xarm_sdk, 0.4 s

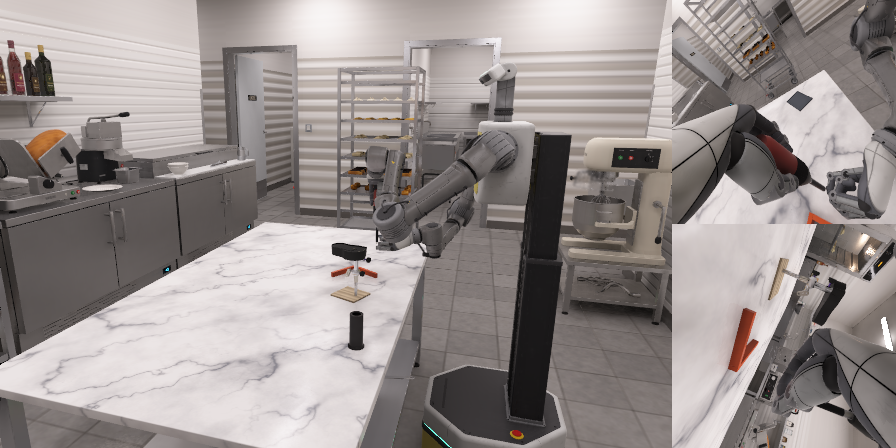R 500 -20 864, 93 -26 -25, 28 96 6, 0, tips 19 46 122, 20 55 122, 7 49 68, -11 46 61. L 498 -17 1042, 2 -2 -100, -21 98 -3, 28, tips 15 -29 134, 25 -73 135, 7 -75 135, -11 -68 131. Base. Camera 136 1793 1424, 28 -93 -24, -96 -29 0
right.set_servo_cartesian([499.8, -20.1, 864.2, 167.0, 75.2, 151.2])
right.set_gripper_position(0)
right.move_thumb(18.9, 45.8, 121.8)
right.move_index(19.9, 55.1, 122.4)
right.move_middle(7.2, 48.6, 68.3)
right.move_ring(-11.1, 46.3, 61.2)
left.set_servo_cartesian([498.3, -16.6, 1042.1, -178.4, 0.7, -167.7])
left.set_gripper_position(234)
left.move_thumb(15.0, -29.0, 133.8)
left.move_index(25.2, -72.8, 135.3)
left.move_middle(6.9, -74.5, 134.7)
left.move_ring(-10.9, -68.1, 130.8)
base.move(0.0, 0.0, 0.0)

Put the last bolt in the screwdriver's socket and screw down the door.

right.set_servo_cartesian([498.4, -19.7, 864.3, 166.9, 75.2, 151.1])
right.move_thumb(19.3, 49.5, 120.2)
right.move_index(20.1, 51.8, 120.9)
right.move_middle(7.2, 48.7, 69.4)
right.move_ring(-11.1, 45.9, 62.1)
left.set_servo_cartesian([498.4, -16.2, 1045.7, -178.4, 0.7, -167.7])
left.set_gripper_position(112)
left.move_thumb(21.0, -71.9, 113.8)
left.move_index(22.5, -46.3, 125.2)
left.move_middle(6.4, -57.8, 127.6)
